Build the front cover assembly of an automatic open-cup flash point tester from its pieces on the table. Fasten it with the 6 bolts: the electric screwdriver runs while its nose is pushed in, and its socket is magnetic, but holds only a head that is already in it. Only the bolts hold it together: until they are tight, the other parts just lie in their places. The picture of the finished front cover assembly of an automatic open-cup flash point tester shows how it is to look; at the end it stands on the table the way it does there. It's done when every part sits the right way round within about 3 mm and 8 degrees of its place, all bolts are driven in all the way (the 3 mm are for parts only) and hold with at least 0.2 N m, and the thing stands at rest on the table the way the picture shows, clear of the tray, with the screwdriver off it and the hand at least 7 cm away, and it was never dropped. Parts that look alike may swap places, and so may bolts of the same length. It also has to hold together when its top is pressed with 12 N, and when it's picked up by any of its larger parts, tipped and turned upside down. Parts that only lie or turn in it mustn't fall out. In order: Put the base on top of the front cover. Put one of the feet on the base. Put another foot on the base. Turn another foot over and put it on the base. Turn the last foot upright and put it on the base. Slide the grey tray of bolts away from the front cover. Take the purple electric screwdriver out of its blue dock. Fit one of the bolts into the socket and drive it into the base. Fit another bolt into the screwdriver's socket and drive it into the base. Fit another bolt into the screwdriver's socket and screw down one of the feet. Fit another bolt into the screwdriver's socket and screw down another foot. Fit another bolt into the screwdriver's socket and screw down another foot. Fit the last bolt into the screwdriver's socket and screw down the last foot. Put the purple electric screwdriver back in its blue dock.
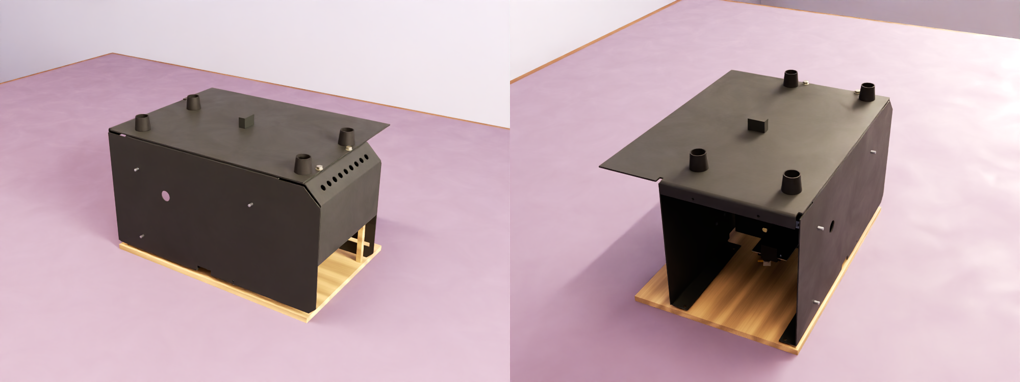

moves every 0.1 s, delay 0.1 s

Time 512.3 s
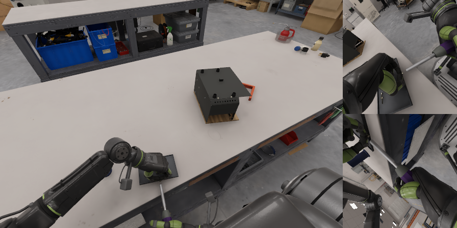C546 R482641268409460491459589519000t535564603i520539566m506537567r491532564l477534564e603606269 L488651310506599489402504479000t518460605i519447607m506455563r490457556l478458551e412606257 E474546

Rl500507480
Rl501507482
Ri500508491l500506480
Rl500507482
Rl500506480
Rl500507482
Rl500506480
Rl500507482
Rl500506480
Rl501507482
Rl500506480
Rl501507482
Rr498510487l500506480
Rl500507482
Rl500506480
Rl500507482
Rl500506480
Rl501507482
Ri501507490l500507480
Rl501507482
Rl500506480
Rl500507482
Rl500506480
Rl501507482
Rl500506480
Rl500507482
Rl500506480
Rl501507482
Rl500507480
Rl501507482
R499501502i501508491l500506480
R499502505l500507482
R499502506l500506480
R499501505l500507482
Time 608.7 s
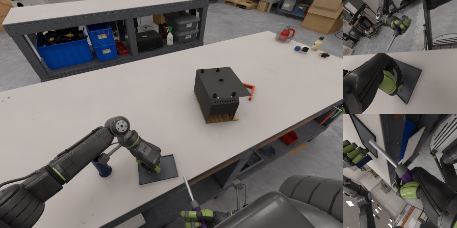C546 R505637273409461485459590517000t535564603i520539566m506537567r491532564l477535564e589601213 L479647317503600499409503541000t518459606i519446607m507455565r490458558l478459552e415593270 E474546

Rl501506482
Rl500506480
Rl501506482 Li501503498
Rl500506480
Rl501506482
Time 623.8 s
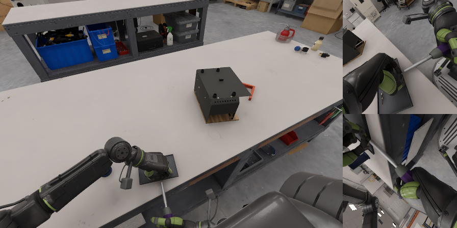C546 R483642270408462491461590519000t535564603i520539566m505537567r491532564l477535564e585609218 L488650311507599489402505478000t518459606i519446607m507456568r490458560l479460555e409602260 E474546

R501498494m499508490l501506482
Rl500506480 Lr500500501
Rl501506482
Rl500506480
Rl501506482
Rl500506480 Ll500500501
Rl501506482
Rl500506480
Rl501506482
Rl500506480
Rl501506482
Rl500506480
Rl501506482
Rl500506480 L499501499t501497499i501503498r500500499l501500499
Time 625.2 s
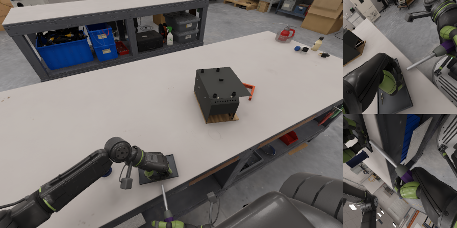C546 R483642268408462491460590519000t535564603i520539566m505537567r491532564l477535564e585607217 L488650311507599489402505478000t518459606i519446607m507456568r490458561l478460556e409602260 E474546

Rl501506482 L499500498m500500498r500500498l501500498
Rm500509490l500506480 L499499498r500500497
Rl501506482 L499498499i500503498m500500497l500499498
Rl500506480 L499498499m500499498r500499498
Rl501506482 Lm500499498l500499499
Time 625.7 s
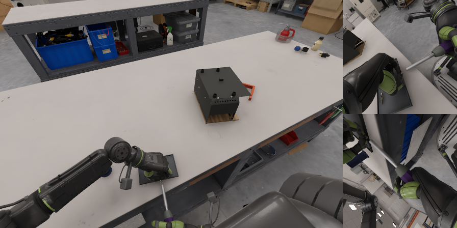C546 R483642268408462491460590519000t535564603i520539566m505537567r491532564l477535564e585607217 L488650310507599489402504478000t518459606i519446607m507456566r490458559l479459553e409602259 E474546

Rl500506480 Ll500500499
Rl501506482 L500500500r500500499
Rl500506480 L500501500
Rr498510487l501506482 L500502499
Rl500506480
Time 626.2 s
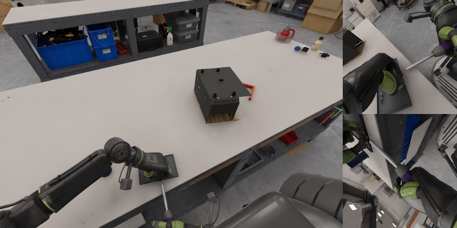C546 R483642268408462491460590519000t535564603i520539566m505537567r491532564l477535564e585607217 L488650310507599489402504478000t518459606i519446607m507455565r490458557l478459552e409602259 E474546

Rl501506482
Rl500506480 L500501500
Rl501506482
Rl500506480
Rl501506482 Lt500497499
Rl500506481 L499502500t500496498i501505497
Rl501506482 L499503500t500495498m500500499r500499499l500499499
Rl500506480
Rl501506482
Rl500506481 Lm500500499
Rl501506482 Lr499500499
Rl500506480
Rl501506482
Rl500506481
Rl501506482
Rl500506480
Rl501506482
Rl500506481
Rl501506482
Rl500506480
Rr499511488l501506482
Rl500506481
Rl501506482
R498500502l500506480
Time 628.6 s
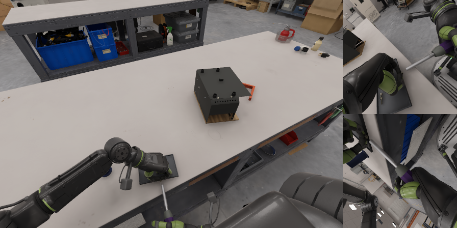C546 R483642268408462491460590519000t535564603i520539566m505537567r491532564l477535564e585607217 L488650310507599489402504478000t519459605i519446607m507455563r489457556l478458551e409602260 E474546

R496501505l501506482
R496501507l500506481
R497500507l501506482
R498499505l500506480
R499499503l501506482
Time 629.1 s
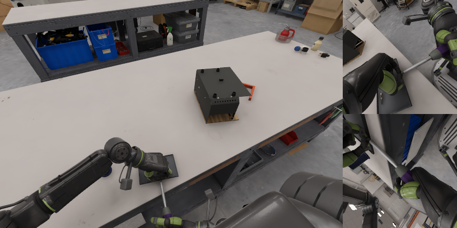C546 R482642271408461491460590519000t535564603i520539566m505537567r491532564l477535564e584609219 L488650310507599489402504478000t519459605i519446607m507455563r489457556l478458551e409602260 E474546

R499499502l500506481
R499499502l501506482
R499499503i500508491l500506481
R499499503l501506482
R498499505l500506481
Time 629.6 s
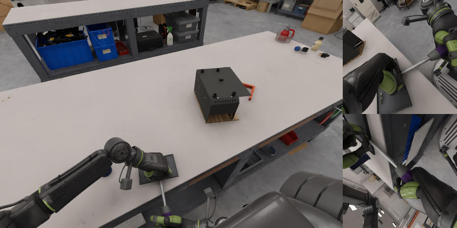C546 R481642272408462491461590519000t535564603i520539566m505537567r491532564l477535564e584610220 L488650310507599489402504478000t518459605i519446607m507455563r489457556l478458551e409602260 E474546

R497499506l501506482
R497499508l500506481
R497500510l501506482
R498500508l500506481 Li501506497
R498499507l501506482
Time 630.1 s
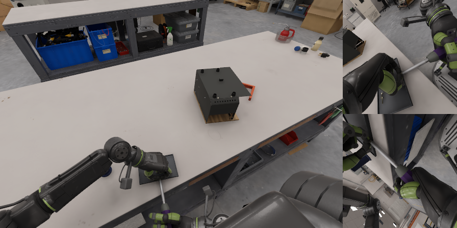C546 R480642274408462492461590519000t535564603i520539567m505537567r491532564l477535564e583611221 L488650311507599489403504478000t517459606i519446607m507455563r489457556l478458551e409602260 E474546

Ri501507491l500506481
R499499507l501506482 L500503497
Rl500506481
Rl501506482
R501499505l500506481
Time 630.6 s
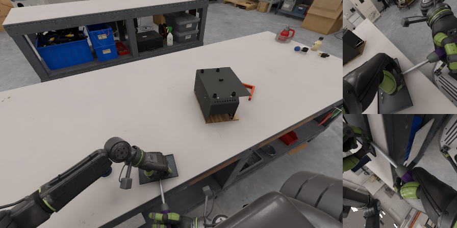C546 R480642274408462493461590519000t535564603i520539567m505537567r491532564l476535564e583611221 L488650311507599490403505478000t517459606i519446607m507455563r489457556l478458551e409602260 E474546

R502499502l501506482
R502498500l500506481
R502498499r498510487l501506482
R501499499l501506480
R501499500l501506482
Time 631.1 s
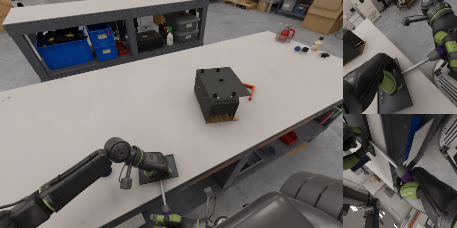C546 R481642273408462492461590519000t535564603i520539566m505537567r491532564l477535564e584610220 L488650311507599489403505478000t517459606i519446607m507455563r489457556l478458551e409602260 E474546

R500499500l500506480
Rl501506482
Rl500506480
Rl501506482
Rl500506480
Ri501507491l501506482
R500499499l500506480
R500499498r499510488l501506482
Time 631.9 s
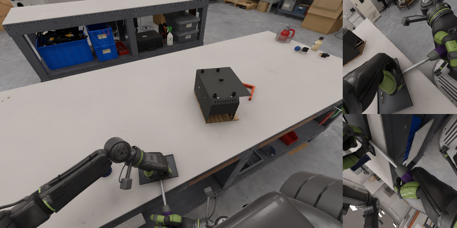C546 R481642272408462491461590519000t535564603i520539566m505537567r491532564l477535564e584610220 L488650311507599489403505478000t517459606i519446607m507455563r489457556l478458551e409602259 E474546

Rl500506480
R499499498l501506482
Rl500506480
Rl501506482
Rl500506480
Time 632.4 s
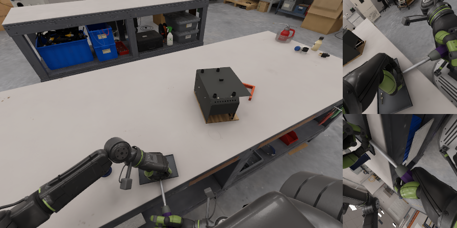C546 R481642272408462491460590519000t535564603i520539566m505537567r491532564l477535564e584610220 L488650310507599489403505478000t517459606i519446607m507455563r489457556l478458551e409602259 E474546

Rl501506482 Lt502496499i501505497
Rl500506481 Lt502497499i501504497
Rl501506482 Lt501498499i500503498
Rl500506480 Lt501498500m500500501r500500501l501501501
Rl501506482 Lt501499500i501503499m500500502
Rl500506481 Lm500500503r500501502l501501502
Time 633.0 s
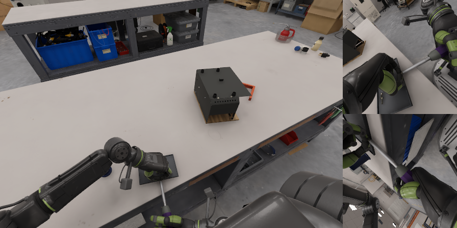C546 R481642272408462491460590519000t535564603i520539566m505537567r491532564l477535564e584610220 L488650310507599489402504478000t518459605i519446607m507455564r490457557l478459552e409602259 E474546

Rl501506482 Li500502499r500501502
Rl500506480 Lm500501502r500501502l500501502
Rl501506482 Li500502500m500501502r500500502
R500499498l500506481
R501499494l501506482 Lm500500502r500500501l501500501
